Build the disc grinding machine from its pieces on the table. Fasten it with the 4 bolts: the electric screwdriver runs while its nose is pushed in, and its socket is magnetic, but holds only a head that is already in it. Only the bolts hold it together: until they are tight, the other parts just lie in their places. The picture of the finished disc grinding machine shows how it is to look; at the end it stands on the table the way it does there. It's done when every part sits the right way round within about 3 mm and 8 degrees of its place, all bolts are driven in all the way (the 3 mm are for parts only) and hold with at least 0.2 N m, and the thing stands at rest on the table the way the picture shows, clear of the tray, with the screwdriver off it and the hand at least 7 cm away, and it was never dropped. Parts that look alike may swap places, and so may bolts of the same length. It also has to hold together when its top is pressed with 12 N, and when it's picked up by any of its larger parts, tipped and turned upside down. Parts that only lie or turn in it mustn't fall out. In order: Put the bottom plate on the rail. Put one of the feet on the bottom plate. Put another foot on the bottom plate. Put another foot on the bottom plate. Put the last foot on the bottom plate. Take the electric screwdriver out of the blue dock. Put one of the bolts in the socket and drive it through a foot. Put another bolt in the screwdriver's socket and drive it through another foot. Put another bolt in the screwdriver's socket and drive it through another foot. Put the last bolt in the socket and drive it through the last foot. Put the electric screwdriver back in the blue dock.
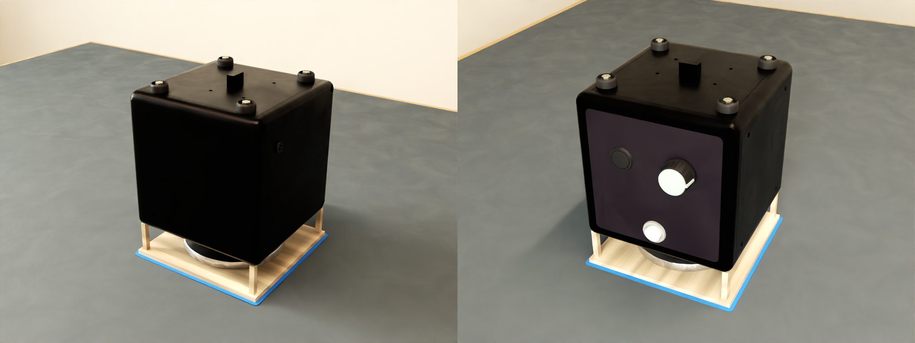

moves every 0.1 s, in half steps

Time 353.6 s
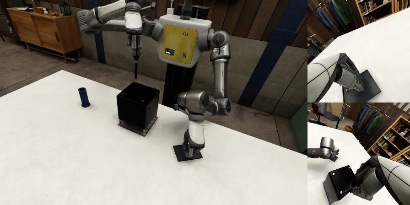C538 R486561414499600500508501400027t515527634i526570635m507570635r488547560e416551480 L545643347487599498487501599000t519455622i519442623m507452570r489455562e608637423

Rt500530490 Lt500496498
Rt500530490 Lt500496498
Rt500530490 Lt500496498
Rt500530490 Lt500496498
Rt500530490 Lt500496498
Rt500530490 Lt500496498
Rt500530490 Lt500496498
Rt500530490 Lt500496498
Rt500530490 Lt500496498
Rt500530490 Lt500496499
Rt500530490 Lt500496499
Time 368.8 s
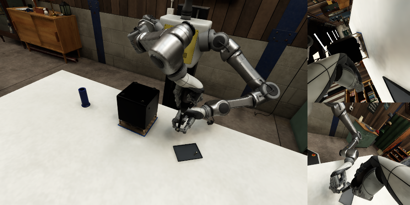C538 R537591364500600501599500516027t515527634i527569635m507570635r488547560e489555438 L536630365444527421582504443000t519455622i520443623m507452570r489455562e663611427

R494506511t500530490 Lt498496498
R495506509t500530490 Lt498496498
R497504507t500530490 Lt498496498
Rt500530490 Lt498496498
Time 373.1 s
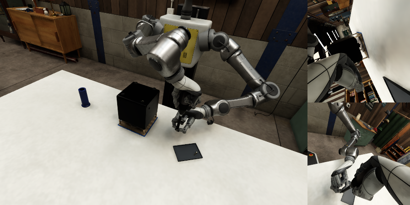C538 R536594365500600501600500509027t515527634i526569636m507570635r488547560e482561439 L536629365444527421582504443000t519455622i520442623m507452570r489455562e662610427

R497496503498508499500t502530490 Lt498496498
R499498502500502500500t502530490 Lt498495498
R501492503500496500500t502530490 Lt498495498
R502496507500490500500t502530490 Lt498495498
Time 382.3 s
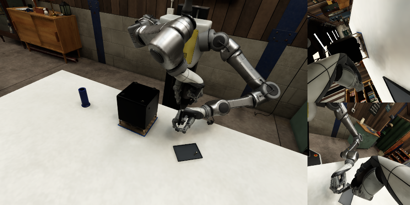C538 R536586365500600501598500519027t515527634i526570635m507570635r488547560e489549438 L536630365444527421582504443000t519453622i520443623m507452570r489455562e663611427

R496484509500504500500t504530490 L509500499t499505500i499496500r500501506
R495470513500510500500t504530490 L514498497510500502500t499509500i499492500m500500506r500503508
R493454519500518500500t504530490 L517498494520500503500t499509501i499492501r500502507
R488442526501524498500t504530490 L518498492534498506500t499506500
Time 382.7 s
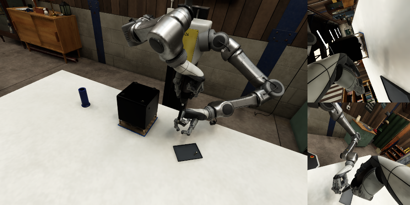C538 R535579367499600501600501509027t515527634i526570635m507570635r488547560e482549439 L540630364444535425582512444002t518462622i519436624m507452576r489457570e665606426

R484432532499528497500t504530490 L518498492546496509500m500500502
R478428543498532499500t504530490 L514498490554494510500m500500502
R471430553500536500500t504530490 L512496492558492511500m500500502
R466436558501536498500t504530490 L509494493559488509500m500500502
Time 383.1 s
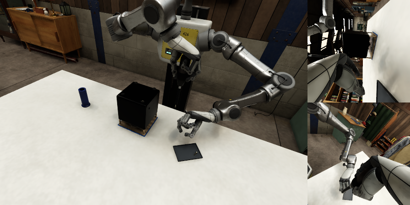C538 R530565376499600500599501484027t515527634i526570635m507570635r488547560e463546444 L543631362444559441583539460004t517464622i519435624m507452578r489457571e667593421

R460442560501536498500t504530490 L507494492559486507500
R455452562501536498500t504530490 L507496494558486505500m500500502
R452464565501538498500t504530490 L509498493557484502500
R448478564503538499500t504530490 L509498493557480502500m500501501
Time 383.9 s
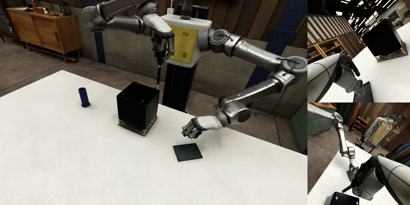C538 R511559400500600500576500435027t515527634i526570635m507570635r488547560e430544465 L547632359454588492584546529004t517464622i519435624m507453580r489457571e663569411

R475520521502518501500t504530490 L507500492551470489500
R487516512502512501500t504530490 L509502493550468487500
R493508506500506500500t504530490 L511502493546464485500
R496500505t504530490 L509502493543462482500
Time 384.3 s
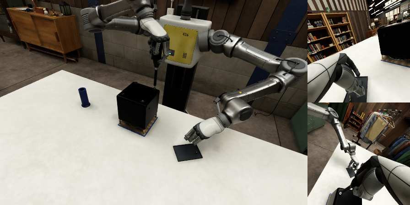C538 R508563402500600500571500429027t515527634i526570635m507570635r488547560e426546469 L550634358462591515575521563004t517464622i519435624m507453580r489457571e661570410

Rt504530490 L510504491540460479500
Rt504530490 L510504491536456477500
Rt503530490 L511504493531454475500e474494479
Rt503530490 L511504493525452473500
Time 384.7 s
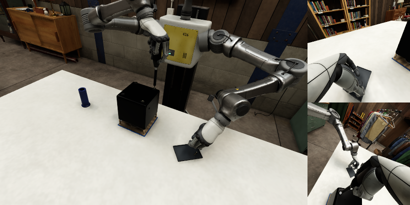C538 R508562402500600501571500429027t515527634i526570635m507570635r488547560e426546469 L552635357470591529550489586004t517464622i519435624m507453580r489457571e658570407

Rt503530490 L510504495519450471500
Rt503530490 L512506496513450471500
Rt503530490 L512504496508450473500
Rt503530490 L511506498501448475500
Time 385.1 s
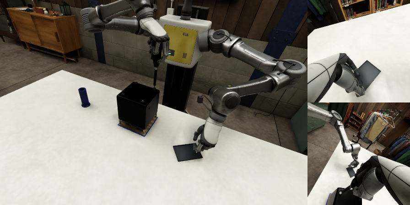C538 R508562402500600501571500429027t515527634i526570635m507570635r488547560e426546469 L555637355477593528510474596004t517464622i519435624m507453580r489457571e652570403

Rt503530490 L511506500495446474500
Rt503530490 L508508501491446478500
Rt503530490 L508508501488446481500
Rt503530490 L508508501483446483500e453520478
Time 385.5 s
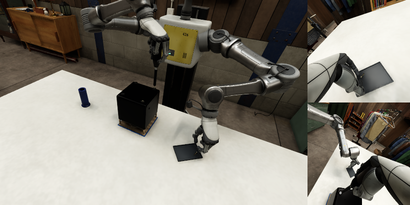C538 R508562402500600501571500429027t515527634i526570635m507570635r488547560e426546469 L558639353483598512466483592004t517464622i519435624m507453580r489457571e644574400

Rt503530490 L507508503480448484500
Rt503530490 L507508505481452489500
Rt503530490 L505510504482458491500
Rt503530490 L505508504487470495500
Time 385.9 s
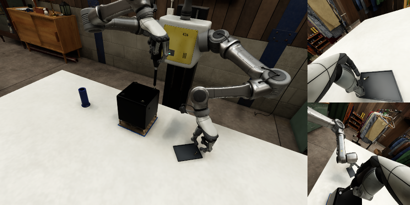C538 R508562402500600501571500429027t515527634i526570635m507570635r488547560e426546469 L560641352489599494436498577004t517464622i519435624m507453580r489457571e636579397

Rt503530490 L503504503491480496500
Rt503530490 L501502503
Rt503530490
Rt503530490
Rt503530490 L499498504500500500500
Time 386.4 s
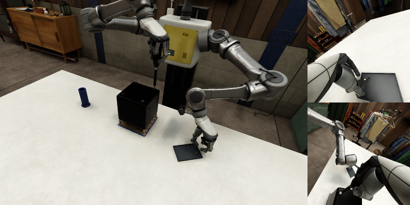C538 R508562402500600500571500429027t515527634i526570635m507570635r488547560e426546469 L561642352491599490431501573004t517464622i519435624m507453580r489457571e634581396

Rt503530490
Rt503530490
Rt503530490
Rt503530490
Rt503530490
Rt503530490
Rt503530490
Rt503530490
Rt503530490
Rt503530490
Rt503530490
Rt503530490
Rt503530490
Rt503530490i498487496
Rt503530490
Rt503530490
Rt503530490
Rt503530490
Rt503530490
R500498506t503530490
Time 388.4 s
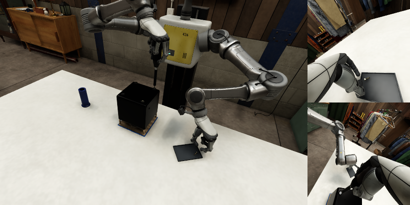C538 R508562402500600500571500429027t515527634i526570635m507570635r488547560e426546469 L561642352491599490431500572004t517464622i519435624m507453580r489457571e634581396

R499500508t503530490
R498502510t503530490
R498502510t503530490
Rt503530490
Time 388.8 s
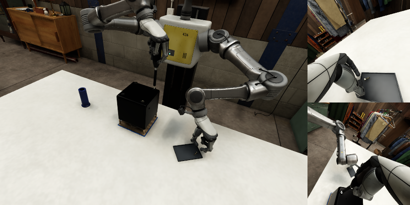C538 R508563404500600500571500429027t515527634i526570635m507570635r488547560e425547469 L560642352491599490431500572004t517464622i519435624m507453580r489457571e634581396

Rt503530490
Rt503530490
Rt502530490
Rt502530490
Rt502530490
Rt502530490
Rt502530490
Rt502530490
Rt502530490
Rt502530490
Rt502530490
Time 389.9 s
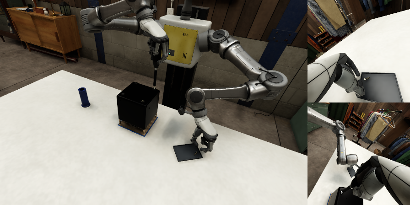C538 R508564404500600500571500429027t515527634i526570635m507570635r488547560e425547470 L560642352491599490431500572004t517464622i519435624m507453580r489457571e634581396

Rt502530490
Rt502530490
Rt502530490
Rt502530490
Rt502530490
Rt502530490
Rt502530490
Rt502530490
Rt502530490
Rt502530490
Rt502530490
Rt502530490
Rt502530490
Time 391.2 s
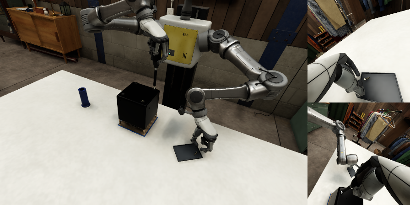C538 R508564404500600500571500429027t515527634i526570635m507570635r488547560e425547470 L560642352491599490431500572004t517464622i519435624m507453580r489457571e634581396

Rt502530490
Rt502530490
R499498504t502530490
R499500504t502530490
R499502504t502530490
R499502504t502530490
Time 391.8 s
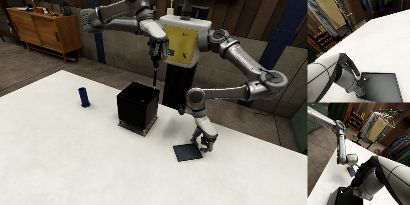C538 R508564404500600500571500429027t515527634i526570635m507570635r488547560e425547470 L560642352491599490431500572004t517464622i519435624m507453580r489457571e634581396

Rt502530490
Rt502530490
Rt502530490
Rt502530490
Rt502530490
R500500504t502530490
Rt502530490
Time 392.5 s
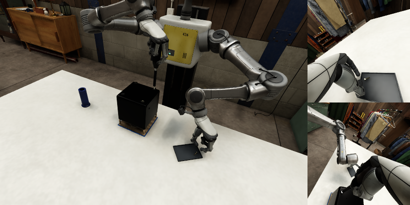C538 R508564404500600500571500429026t515527634i526570635m507570635r488547560e425547470 L561642352491599490431500572004t517464622i519435624m507453580r489457571e634581396

Rt502530490
Rt502530490
Rt502530490
Rt502530490
Rt502530490
Rt502530490
Rt502530490
Rt502530490
Rt502530490
Rt502530490
Rt502530490
Rt502530490
Rt502530490
Rt502530490
Rt502530490
Rt502530490
Rt502530490m499486494
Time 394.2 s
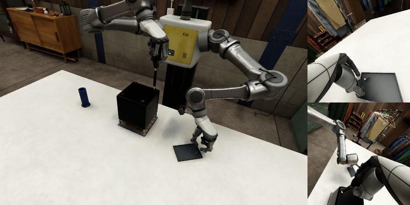C538 R508564404500600500571500429027t515527634i526570635m507570635r488547560e425547470 L561642352491599490431500572004t517464622i519435624m507453580r489457571e634581396

Rt502530490
Rt502530490
R499498502t502530490
R499496502t502530490
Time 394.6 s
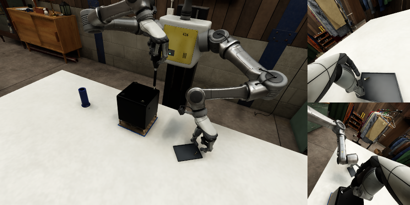C538 R508564404500600501571500429026t515527634i526570635m506570635r488547560e425547470 L561642352491599490431500572004t517464622i519435624m507453580r489457571e634581396

R499494502t502530490
R499492502t501530490
R499490502t501530490
Rt501530490
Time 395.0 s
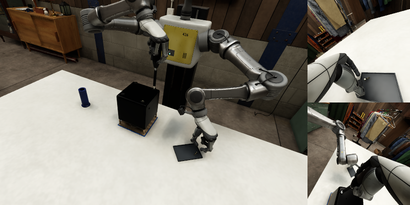C538 R508564403500600501571500429026t515527634i526570635m506570635r488547560e425547470 L560642352491599490431500572004t517464622i519435624m507453580r489457571e634581396

Rt501530490
Rt501530490
Rt501530490
Rt501530490
Rt501530490
Rt501530490
Rt501530490
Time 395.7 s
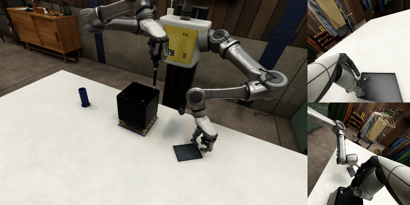C538 R508564403500600500571500429026t515527634i526570635m506570635r488547560e425547469 L561642352491599490431500572004t517464622i519435624m507453580r489457571e634581396

Rt501530490
Rt501530490
Rt501530490
Rt501530490
Rt501530490
Rt501530490
Rt500530490
Rt500530490
Rt500530490
Rt500530490
Rt500530490
Rt500530490
Rt500530490
Rt500530490
Rt500530490
Rt500530490
R500496504t500530490
Rt500530490
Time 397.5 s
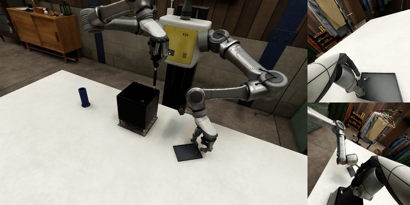C538 R508564404500600500571500429026t515527634i526570635m506570635r488547560e425547470 L560642352491599490431500572004t517464622i519435624m507453580r489457571e634581396

R500498504t500530490
R500500504t500530490
R500502504t500530490
Rt500530490
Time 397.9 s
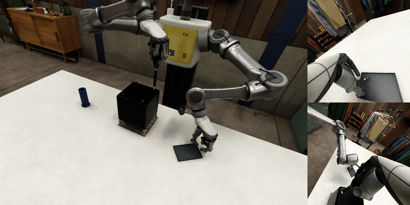C538 R508564404500600500571500429026t515527634i526570635m506570635r488547560e425547470 L560642352491599490431500572004t517464622i519435624m507453580r489457571e634581396

R499500504t499530490
Rt499530490
Rt499530490
R501496503t499530490
Rt499530490
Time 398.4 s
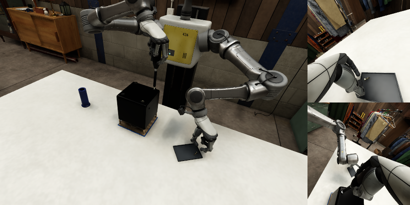C538 R508565404500600500571500429027t515527634i526570635m506570635r488547560e425547470 L560642352491599490431500572004t517464622i519435624m507453580r489457571e634581396

Rt499530490
Rt499530490
Rt499530490
Rt499530490
Rt499530490
Rt499530490
Rt499530490
Rt499530490
Rt499530490
Rt499530490
Rt499530490
Rt498530490
Rt498530490
Rt498530490
Rt498530490
Rt498530490
Rt498530490
Rt498530490m500486495
Rt498530490
Rt498530490
Rt498530490m500486494
R499496504t498530490
R497496503t498530490
R495496502t498530490
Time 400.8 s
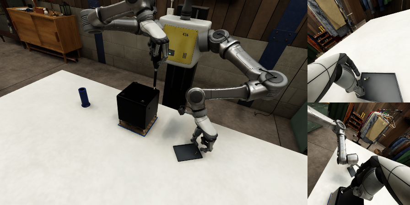C538 R508565404500600500571500429027t515527634i526570635m506570635r488547560e425547470 L561642352491599490431500572004t517464622i519435624m507453580r489457571e634581396

Rt498530490
Rt498530490
Rt498530490
Rt498530490
Rt498530490
Rt497530490
Rt497530490
Rt497530489
Rt497530489
Rt497530490
Rt497530490
Rt497530490
Rt497530490
Rt497530490
Rt497530490
Rt497530489
Rt497530489
Rt497530490
Rt497530490
Rt497530490
Rt497530490
Rt497530490
Rt497530489
Rt497530489
Rt497530490
Rt496530490
Rt496530490
R499498502t496530489
R499500502t496530489
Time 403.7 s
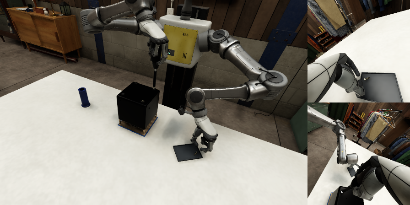C538 R508565404500600500571500429027t515527634i526570635m506570635r488547560e424548470 L560642352491599490431500572004t517464622i519435624m507453580r489457571e634581396

R501502503t496530490
R500500504t496530490
R499500504t496530490
R499498504t496530489
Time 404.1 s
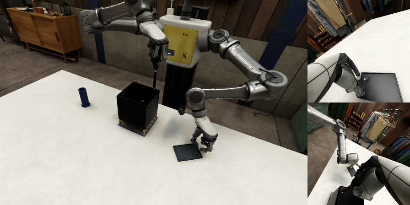C538 R508566404500600501571500429027t515527634i526570635m506570635r488547560e424548470 L561642352491599490431500572004t517464622i519435624m507453580r489457571e634581396

Rt496530489
Rt496530490
Rt496530490
Rt496530490
Rt496530489
Rt496530489
Rt496530489
Rt496530490
Rt496530490
Rt496530490
Rt496530489
Rt496530489
Rt495530489
Rt495530490
Rt495530490
Rt495530490
Rt495530489
Rt495530489
Rt495530489
Rt495530490
Rt495530490
Rt495530490
Rt495530489
Rt495530489
Rt495530489
R499498504t495530490
R499502504t495530490
R500502504t495530490
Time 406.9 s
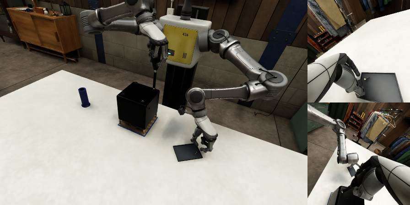C538 R508566404500600500571500429027t515527634i526570635m506570635r488547560e424549470 L561642352491599490431500572004t517464622i519435624m507453580r489457571e634581396

R501500503t495530489
R499502502t495530489
R499504504t495530489
R499504504t495530489
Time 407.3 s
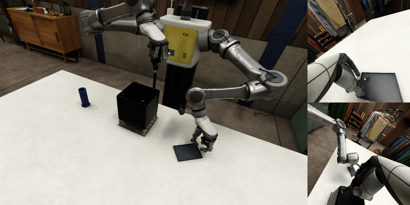C538 R508567404500600500571500429026t515527634i526570635m506570635r488547560e424549470 L561642352491599490431500572004t517464622i519435624m507453580r489457571e634581396

Rt494530490
R499504502t494530490
Rt494530490
R499506504t494530490
Rt494530490
Rt494530490
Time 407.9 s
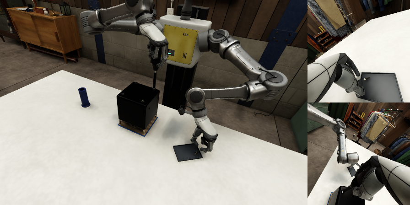C538 R508567404500600500571500429026t515527634i526570635m506570635r488547560e424549470 L561642352491599490431500572004t517464622i519435624m507453580r489457571e634581396

Rt494530490
Rt494530490
Rt494530490
Rt494530490
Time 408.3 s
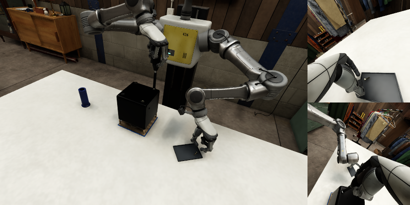C538 R508567404500600500571500429027t515527634i526570635m506570635r488547560e424549470 L561642352491599490431500572004t517464622i519435624m507453580r489457571e634581396

R499506504t494530490
Rt494530490
Rt494530490
Rt494530490
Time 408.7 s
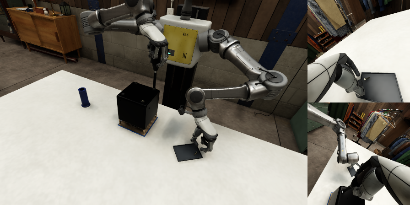C538 R508567404500600500571500429026t515527634i526570635m506570635r488547560e424549470 L561642352491599490431500572004t517464622i519435624m507453580r489457571e634581396

Rt494530490
R499506502t494530490
Rt494530490
Rt494530490
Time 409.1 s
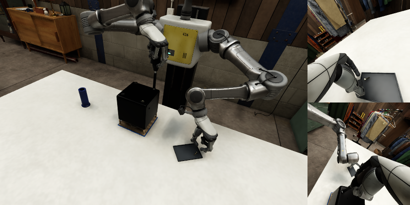C538 R508568404500600500571500429027t515527634i526570635m506570635r488547560e424549470 L561642352491599490431500572004t517464622i519435624m507453580r489457571e634581396

Rt494530490
Rt494530490
R499506504t493530490
Rt493530490
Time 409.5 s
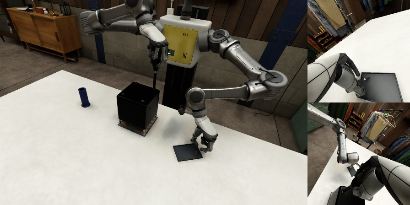C538 R508568404500600500571500429027t515527634i526570635m506570635r488547560e424550470 L561642352491599490431500572004t517464622i519435624m507453580r489457571e634581396

Rt493530490
Rt493530490
Rt493530490
Rt493530490
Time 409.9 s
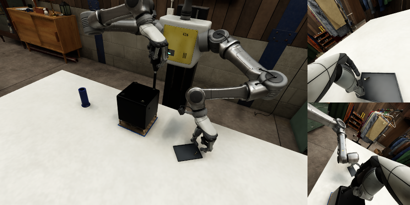C538 R508568404500600500571500429027t515527634i526570635m506570635r488547560e424550470 L561642352491599490431500572004t517464622i519435624m507453580r489457571e634581396

R499506504t493530490
Rt493530490
Rt493530490
Rt493530490
